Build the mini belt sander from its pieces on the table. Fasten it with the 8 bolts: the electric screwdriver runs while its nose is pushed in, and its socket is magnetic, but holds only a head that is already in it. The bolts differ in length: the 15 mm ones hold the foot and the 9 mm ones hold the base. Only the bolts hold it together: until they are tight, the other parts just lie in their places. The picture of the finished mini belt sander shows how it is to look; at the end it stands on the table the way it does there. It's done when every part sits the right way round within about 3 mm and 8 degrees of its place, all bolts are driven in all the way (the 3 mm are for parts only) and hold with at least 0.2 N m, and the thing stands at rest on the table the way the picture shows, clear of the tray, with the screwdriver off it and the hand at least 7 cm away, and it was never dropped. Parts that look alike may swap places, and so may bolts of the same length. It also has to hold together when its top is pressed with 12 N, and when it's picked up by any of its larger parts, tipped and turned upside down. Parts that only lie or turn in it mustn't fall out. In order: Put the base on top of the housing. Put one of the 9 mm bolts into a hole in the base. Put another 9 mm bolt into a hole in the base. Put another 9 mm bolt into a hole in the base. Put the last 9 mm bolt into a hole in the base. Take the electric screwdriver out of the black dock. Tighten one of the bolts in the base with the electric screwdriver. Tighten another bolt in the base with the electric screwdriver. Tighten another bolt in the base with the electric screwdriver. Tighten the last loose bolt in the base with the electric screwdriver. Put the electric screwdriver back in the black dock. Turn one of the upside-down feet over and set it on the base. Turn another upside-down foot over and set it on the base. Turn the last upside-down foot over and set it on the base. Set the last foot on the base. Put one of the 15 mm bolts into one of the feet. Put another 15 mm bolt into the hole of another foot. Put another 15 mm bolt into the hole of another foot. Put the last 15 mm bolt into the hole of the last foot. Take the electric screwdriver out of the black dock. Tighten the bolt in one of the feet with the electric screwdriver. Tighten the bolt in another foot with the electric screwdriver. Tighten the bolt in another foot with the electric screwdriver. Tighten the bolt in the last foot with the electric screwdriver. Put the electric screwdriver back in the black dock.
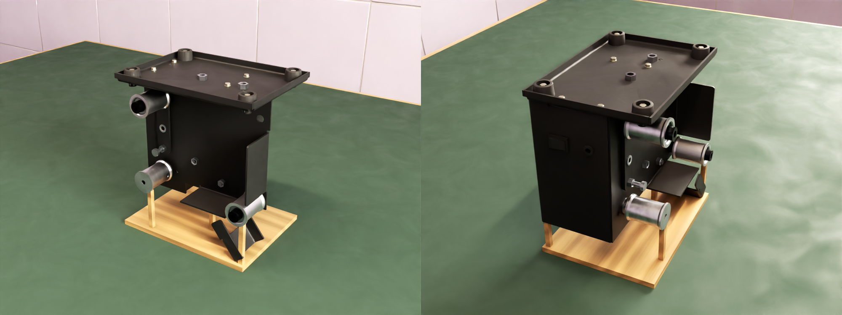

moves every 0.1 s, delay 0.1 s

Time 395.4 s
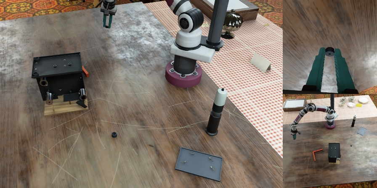C542 R454692607481596519404478517019

R493501450466502511500
R493500449465502509500
R493498448464502506500
R494497448464501503500
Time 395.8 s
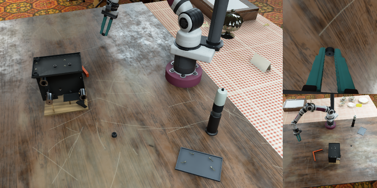C542 R451693586466591475409474533019

R494498449467500501500
R495500452471499500500
R496504458476499498500
R497509468482499498500
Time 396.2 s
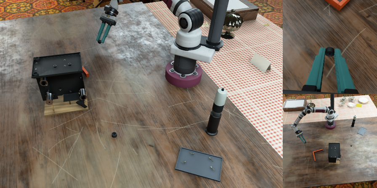C542 R449692565464570438410490542019

R498512481489499499500
R499513492494499499500
R500511497
hold
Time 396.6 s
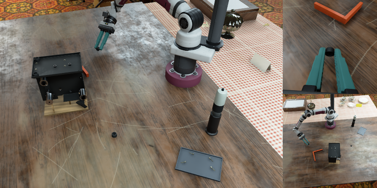C542 R448697555466558426409500541019

hold
hold
hold
hold
hold
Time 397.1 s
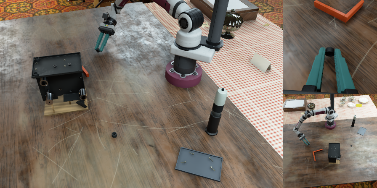C542 R448698555466558425409501541019

R500502500
R500505501
R499505501
R499505500
hold
